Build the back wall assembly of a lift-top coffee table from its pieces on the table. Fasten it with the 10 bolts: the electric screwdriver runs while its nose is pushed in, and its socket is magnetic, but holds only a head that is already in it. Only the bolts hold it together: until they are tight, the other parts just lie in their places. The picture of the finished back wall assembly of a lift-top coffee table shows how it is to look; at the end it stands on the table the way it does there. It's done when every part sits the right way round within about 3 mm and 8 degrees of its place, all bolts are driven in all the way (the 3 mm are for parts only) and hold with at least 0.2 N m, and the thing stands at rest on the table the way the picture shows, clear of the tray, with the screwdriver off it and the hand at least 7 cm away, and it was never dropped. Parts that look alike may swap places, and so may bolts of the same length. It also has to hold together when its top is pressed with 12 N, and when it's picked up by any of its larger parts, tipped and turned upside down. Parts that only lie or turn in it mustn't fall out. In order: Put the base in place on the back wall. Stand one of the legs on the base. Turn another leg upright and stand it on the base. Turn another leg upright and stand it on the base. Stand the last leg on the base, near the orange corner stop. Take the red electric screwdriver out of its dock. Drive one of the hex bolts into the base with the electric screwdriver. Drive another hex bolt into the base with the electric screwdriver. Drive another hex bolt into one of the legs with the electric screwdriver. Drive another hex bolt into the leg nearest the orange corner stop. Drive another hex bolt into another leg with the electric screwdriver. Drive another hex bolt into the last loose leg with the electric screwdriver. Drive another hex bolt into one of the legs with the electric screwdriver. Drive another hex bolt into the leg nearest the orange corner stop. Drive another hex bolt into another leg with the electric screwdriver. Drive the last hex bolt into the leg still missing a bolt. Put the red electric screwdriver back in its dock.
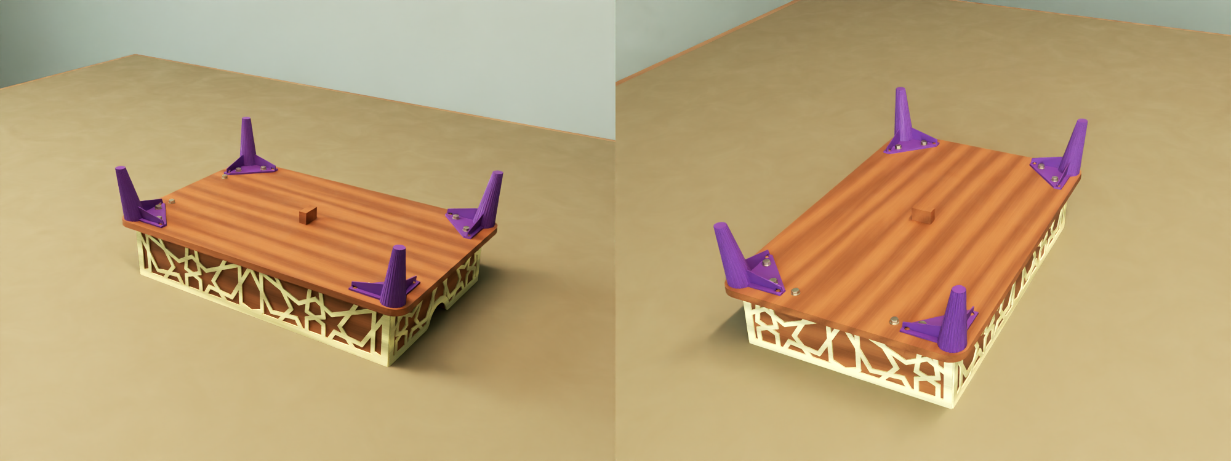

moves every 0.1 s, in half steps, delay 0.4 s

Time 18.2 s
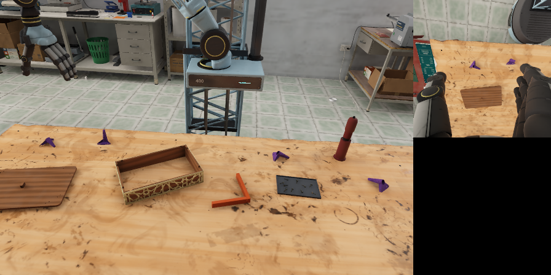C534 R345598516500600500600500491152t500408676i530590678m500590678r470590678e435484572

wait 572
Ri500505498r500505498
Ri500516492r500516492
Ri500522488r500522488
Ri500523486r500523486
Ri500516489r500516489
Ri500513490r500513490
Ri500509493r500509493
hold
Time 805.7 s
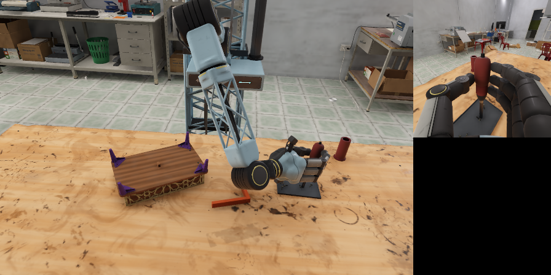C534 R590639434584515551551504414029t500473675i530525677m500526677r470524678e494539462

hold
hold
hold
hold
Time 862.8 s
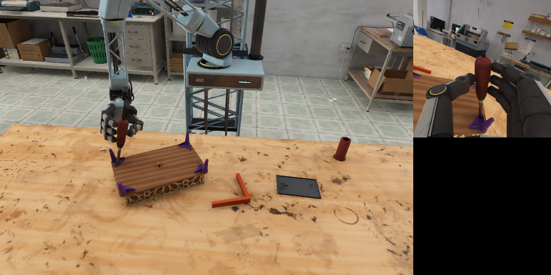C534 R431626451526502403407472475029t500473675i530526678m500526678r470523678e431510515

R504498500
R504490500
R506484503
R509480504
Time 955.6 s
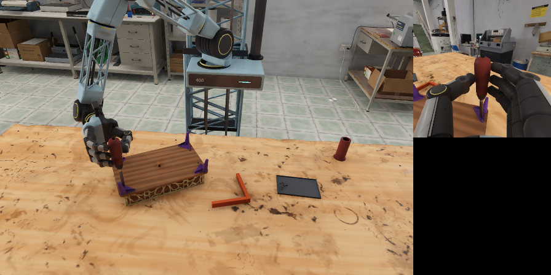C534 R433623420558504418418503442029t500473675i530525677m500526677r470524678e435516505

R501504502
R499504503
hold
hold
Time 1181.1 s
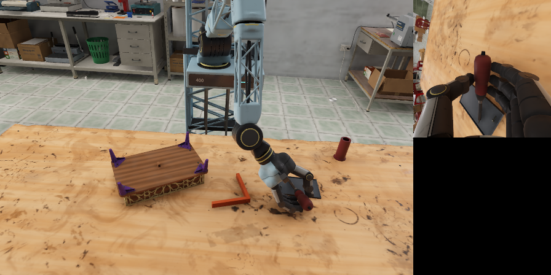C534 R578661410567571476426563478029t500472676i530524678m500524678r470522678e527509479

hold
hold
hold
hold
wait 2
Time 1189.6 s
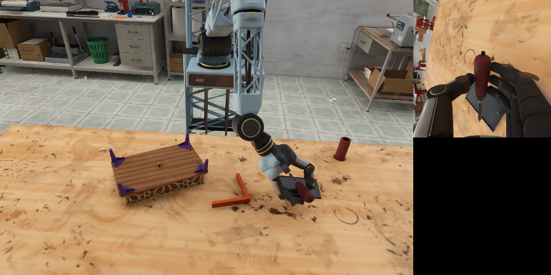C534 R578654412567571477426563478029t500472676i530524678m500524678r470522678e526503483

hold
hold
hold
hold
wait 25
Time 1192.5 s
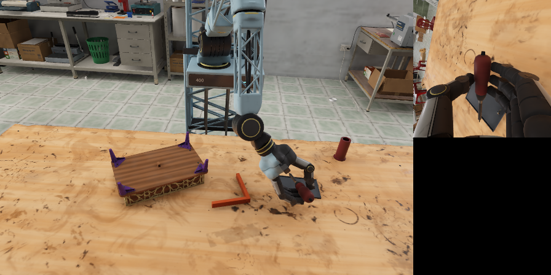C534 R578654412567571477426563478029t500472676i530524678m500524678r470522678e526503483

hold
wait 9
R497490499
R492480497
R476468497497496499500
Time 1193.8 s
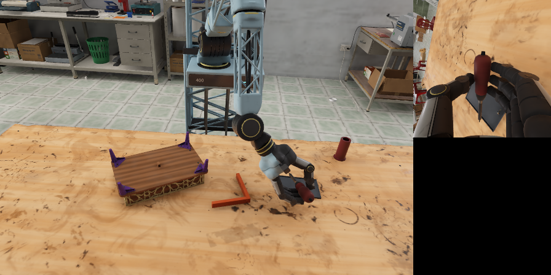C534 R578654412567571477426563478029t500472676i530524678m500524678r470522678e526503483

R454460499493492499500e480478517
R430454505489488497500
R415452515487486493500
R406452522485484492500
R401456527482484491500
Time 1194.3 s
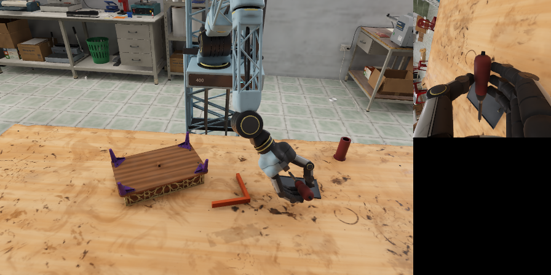C534 R576651411567570477426563477029t500472676i530524678m500524678r470522678e525501484

R402456533481486490500e440482518
R402460538481486490500
R405460543478486489500
R408460548477488490500
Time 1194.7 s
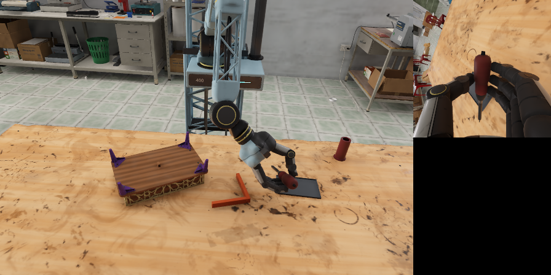C534 R560641414571566477430563465029t500472676i530524678m500524678r470522678e516496488

R409460554476488488500
R412460560473490487500
R414462563471492488500
R416462564468494487500e440496523
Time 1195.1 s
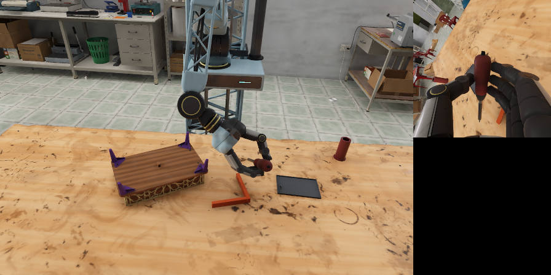C534 R541633421578558475438560449028t500473676i530524678m500524678r470522678e503492493

R420464567467494488500
R422470570466496486500
R422472575462498488500
R421476578460502487500
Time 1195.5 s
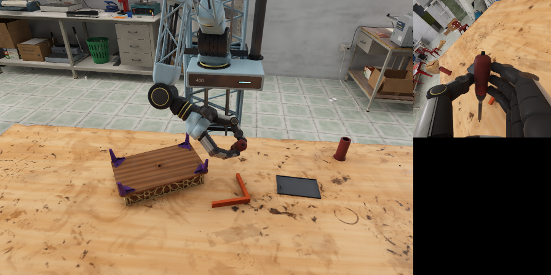C534 R522625433583546469446553435028t500473676i530524678m500524678r470522678e489489499

R425482580458504488500
R426490582456508489500
R430498582454510490500
R438506580455512492500e402556506
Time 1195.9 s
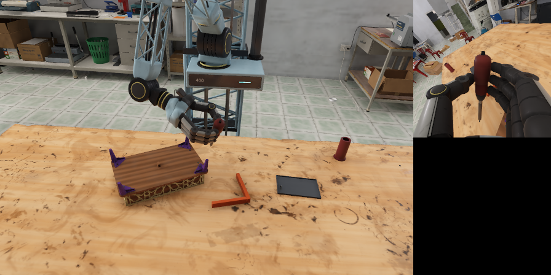C534 R506618447587531461451539422028t500473676i530524678m500524678r470522678e476489504

R448516565463512494500
R461524550473510496500
R475524526
R488520511
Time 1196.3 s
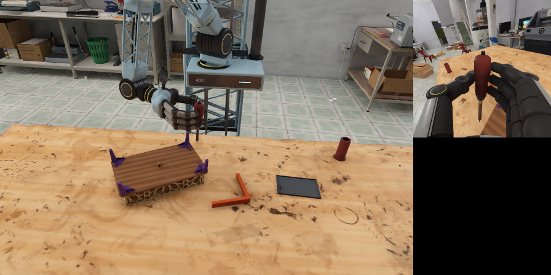C534 R491615463586511450448516416028t500473676i530524678m500524678r470522678e458494508

R498512501500498500500
hold
hold
hold
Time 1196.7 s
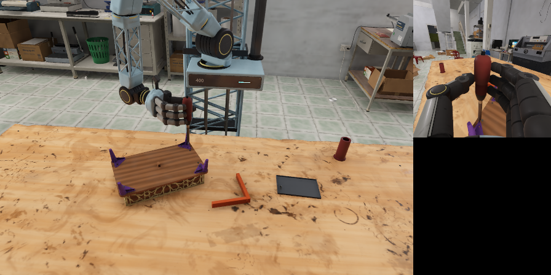C534 R482618474582498442442501418028t500473676i530524678m500524678r470522678e442505509

hold
hold
hold
Rm500489497
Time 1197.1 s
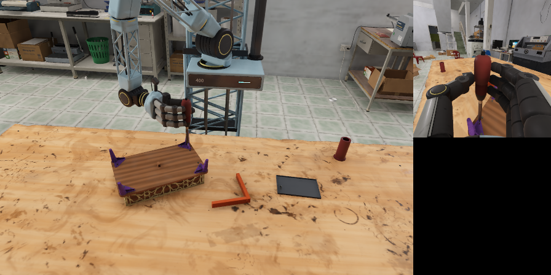C534 R482620474582498443443501418028t500473676i530524678m500524678r470522678e441507508

hold
hold
hold
hold
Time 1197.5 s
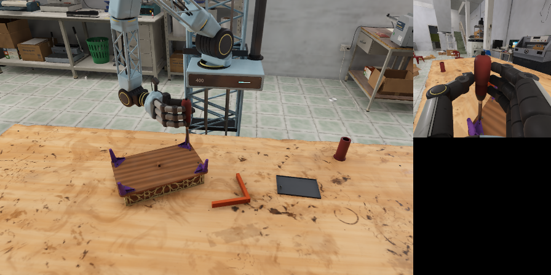C534 R482620474582498443443501418028t500473676i530524678m500524678r470522678e441507508

hold
hold
hold
hold
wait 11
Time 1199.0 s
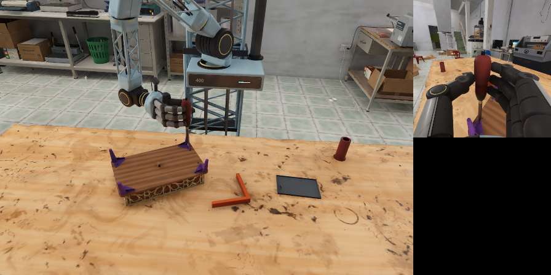C534 R482620474582498443443501418028t500473676i530524678m500524678r470522678e441507508

hold
hold
hold
hold
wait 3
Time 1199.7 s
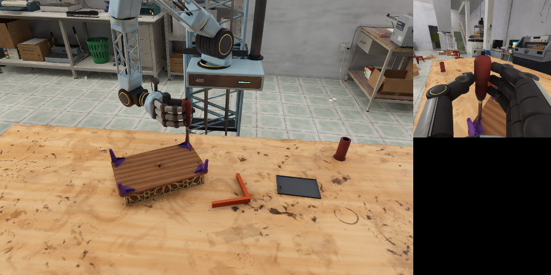C534 R482620474582498443443501418028t500473676i530524678m500524678r470522678e441507508

hold
hold
hold
hold
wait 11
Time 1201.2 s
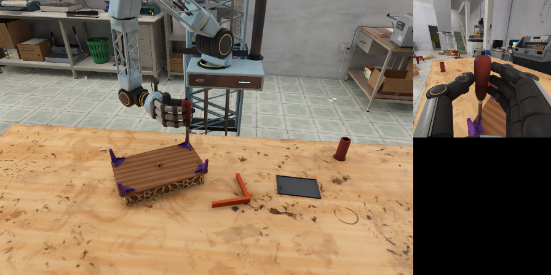C534 R482620474582498443443501418028t500473676i530524678m500524678r470522678e441507508

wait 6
R500502500
R498506501
R498508501
R498506501
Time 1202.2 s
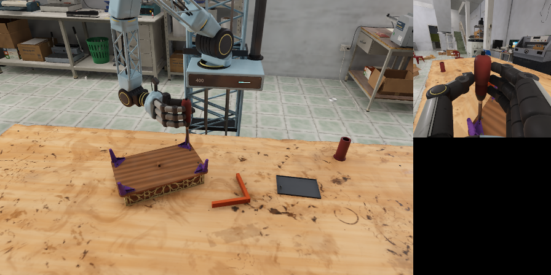C534 R482620474582498443443501418028t500473676i530524678m500524678r470522678e441507508

R502504499
R502504499
R502504499i500485494
R502504499
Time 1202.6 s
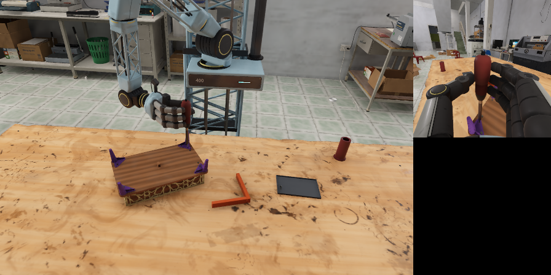C534 R482621474582498443443501418028t500473676i530524678m500524678r470522678e441508507

R502504499
Ri500485495
R502502499
R500502500
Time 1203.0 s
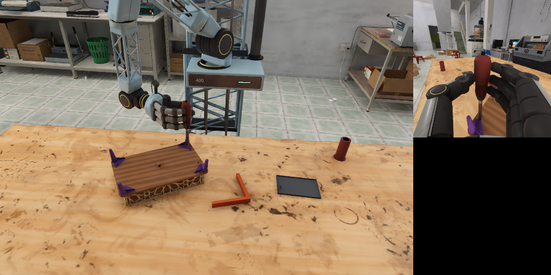C534 R482622474582498443443501418028t500472676i530524678m500524678r470522678e440509507

hold
R498502501
R498504501
R500504500
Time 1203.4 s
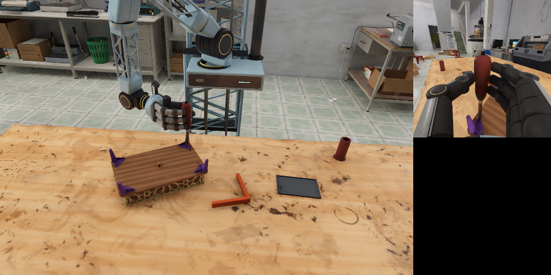C534 R482623474582498443443501418028t500473676i530524678m500524678r470522678e440510506

R500504500
R501504502
R500504500
R500506500
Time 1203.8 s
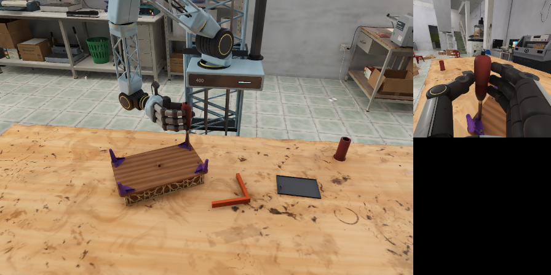C534 R482624474582498443443501418028t500472676i530524678m500524678r470522678e439510506

R500500500
hold
R500498500
hold
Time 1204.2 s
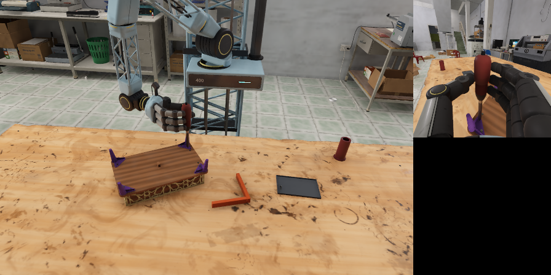C534 R482624474582498443443501418028t500473676i530524678m500524678r470522678e439511506

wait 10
R501502502
hold
R500504500
R500506500
R500506500
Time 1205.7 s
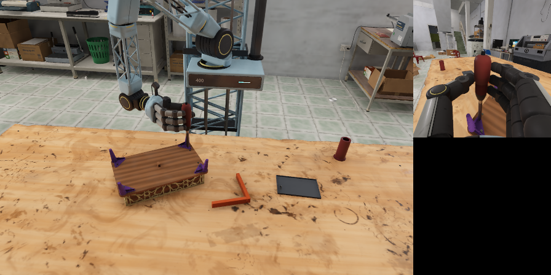C534 R482624474582498443443501418028t500473676i530524678m500524678r470522678e439511506

hold
hold
R500504500
hold
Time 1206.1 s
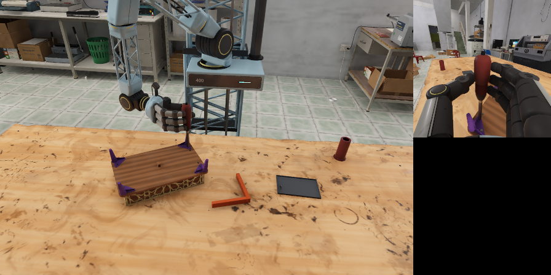C534 R482625474582498443443501418028t500473676i530524678m500524678r470522678e439511506

R500504500
hold
R500504500
hold
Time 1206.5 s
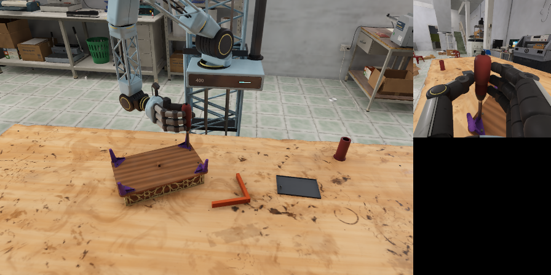C534 R482625474582498443443501418028t500473676i530524678m500524678r470522678e438512506

R498504501
R497502499
Ri500486495
hold
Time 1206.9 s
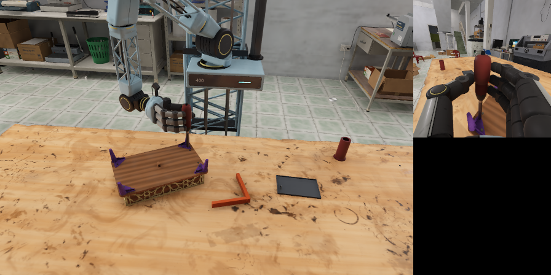C534 R482625474582498443443501418028t500473676i530524678m500524678r470522678e438512506

R501504497
hold
hold
R500502500
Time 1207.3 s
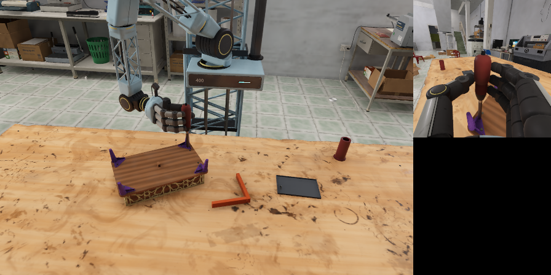C534 R482625474582498443443501418028t500473676i530524678m500524678r470522678e438512506

hold
hold
hold
hold
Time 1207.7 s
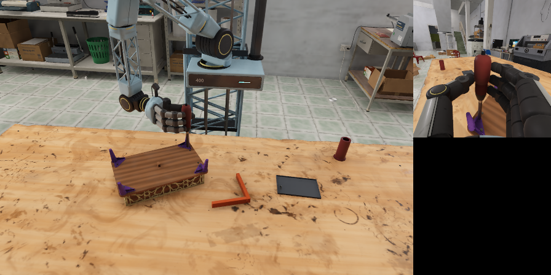C534 R482625474582498443443501418028t500473676i530524678m500524678r470522678e438512505

hold
hold
hold
hold
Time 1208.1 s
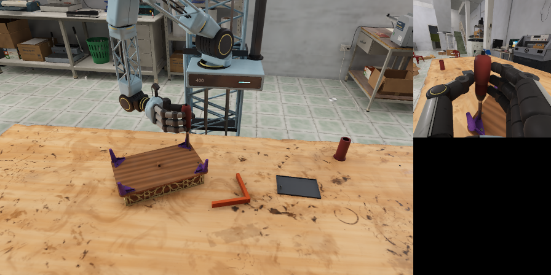C534 R482626474582498443443501418028t500473676i530524678m500524678r470522678e438512505

hold
hold
hold
hold
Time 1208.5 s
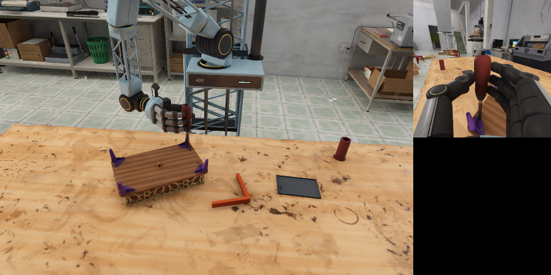C534 R482626474582498443443501418028t500473676i530524678m500524678r470522678e438512505

R500500500
Rt500516495i500490497m500492498r500493498
Rt500505498i500497499m500498499r500498499
Rt500499500i500501500m500501500r500501500
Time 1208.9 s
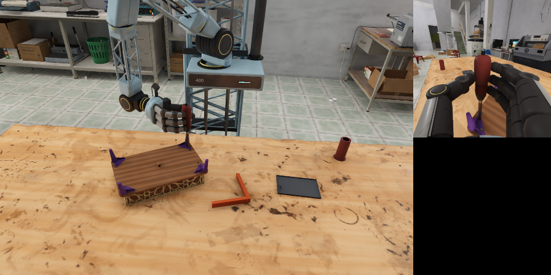C534 R482626474582498443443501418028t500473676i530524678m500524678r470522678e438512505

hold
R500500500t500499500i500501500m500501500r500501500
Rm500501500r500501500
Rt500497500i500503500m500503500r500503500
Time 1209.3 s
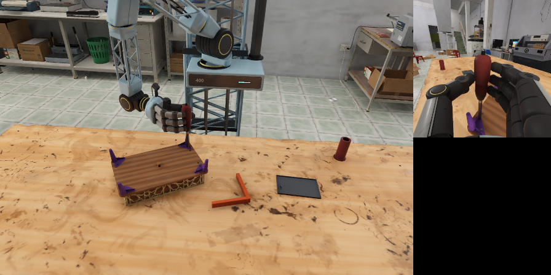C534 R482625474582498443443501418030t500472676i530525678m500525678r470522678e438512506

Rt500495500i500505500m500505500r500507500
hold
Rt500498500i500502500
hold
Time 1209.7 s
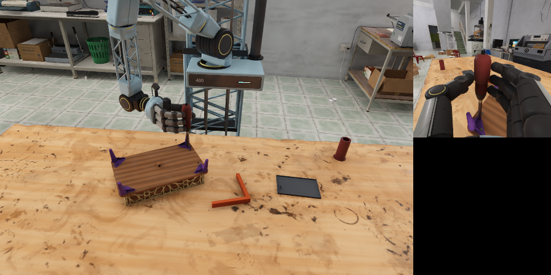C534 R482625474582498443443501418033t500470676i530527678m500526678r470524678e438512506

Rr500501500
hold
hold
hold
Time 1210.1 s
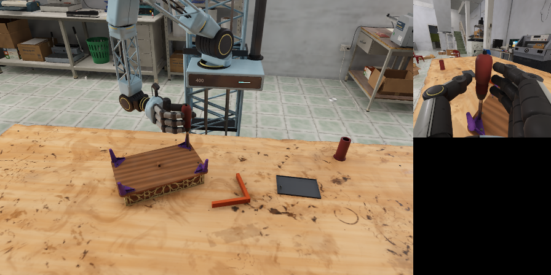C534 R482625474582498443443501418041t500466676i530531678m500531679r470530678e438512506

hold
hold
hold
hold
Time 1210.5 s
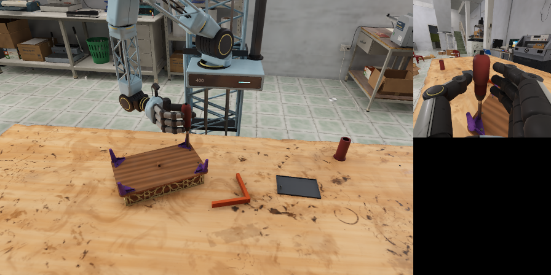C534 R482625474582498443443501418042t500466676i530531678m500531679r470531678e438512506

hold
hold
hold
hold
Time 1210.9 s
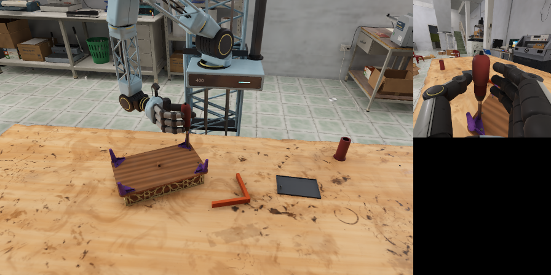C534 R482625474582498443443501418042t500466676i530531678m500531679r470531678e438512506

hold
hold
R499496503497498499500
R500494504
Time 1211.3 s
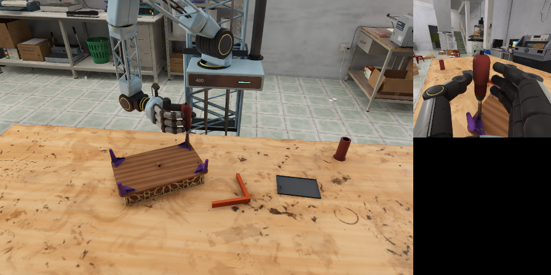C534 R482625474582498443443501418042t500466676i530531678m500531679r470531678e438512506

R498496505497498499500
R500496504497498499500
hold
hold
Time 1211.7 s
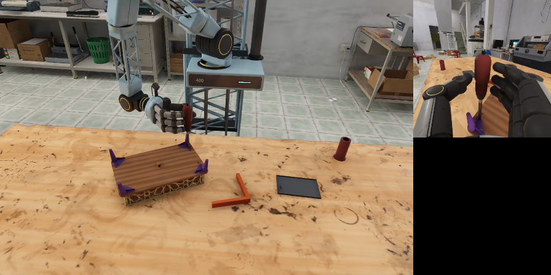C534 R482625474582497443443500418042t500466676i530531678m500531679r470531678e438512506

Rt500502500m500497500r500499500
Rt500506500m500494500r500495500
Rt500509500m500491500r500492500
Rt500511500m500494500r500489500
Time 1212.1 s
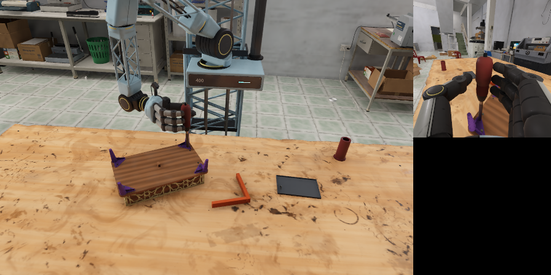C534 R482624475583496444444500417042t500466676i530531678m500531679r470531678e438512506

Rt500502500m500499500r500495500
Rt500499499m500499499r500499500
Rt500509496i500496499m500492497r500496498
Rt500518493i500492498m500488496r500492497
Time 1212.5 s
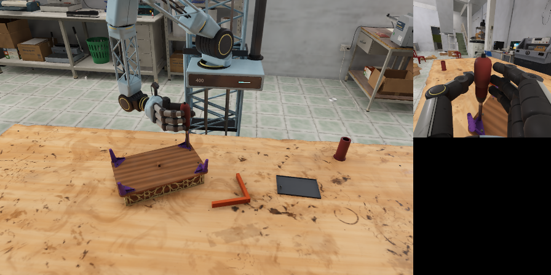C534 R482624475583496444444499417031t500471676i530531678m500526679r470525678e438512506

Rt500525491i500488497m500486496r500489496
Rm500485496
Rt500521492i500492498r500489496
Rr500488496
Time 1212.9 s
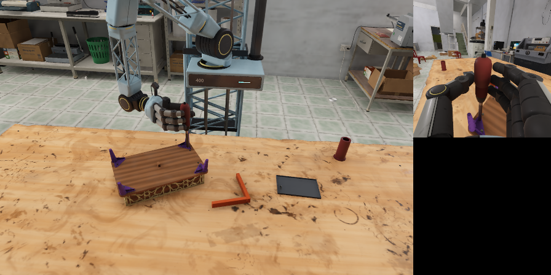C534 R482624475583496444444499417030t500473676i530529678m500525678r470523678e438512506

Rm500484495
hold
hold
hold
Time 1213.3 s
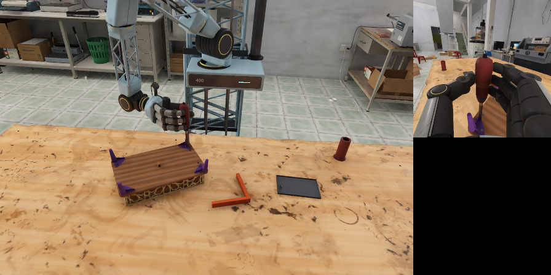C534 R482624475583496444444499417027t500475675i530527677m500526678r470523678e438512506

hold
hold
hold
hold
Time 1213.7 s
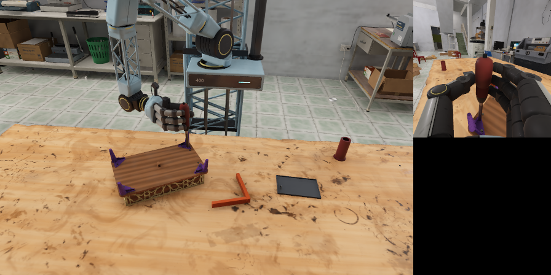C534 R482624475583496444444499417027t500475675i530527677m500526678r470523678e438512506

hold
hold
hold
hold
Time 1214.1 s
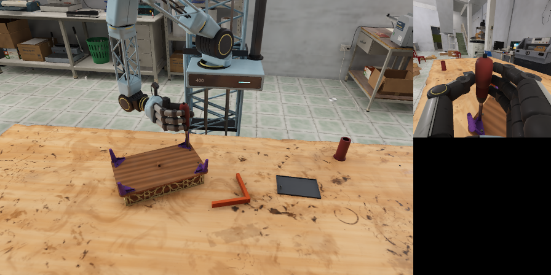C534 R482624475583496444444499417027t500475675i530527677m500526678r470523678e438512506

R502500499501500502500
R504500498502500504500t500520493
R507500496503500505500
R507500496504500507500
